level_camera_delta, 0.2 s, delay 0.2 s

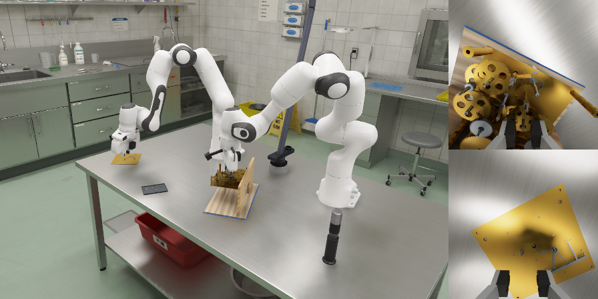R -521 810 1847, -15 99 8, 42 -1 91, 31. L 36 719 1486, -4 100 -1, -20 0 98, 16. Camera 858, 1 39 92, 100 -3 0

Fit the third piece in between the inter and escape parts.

R500500500 L500500501500500500492
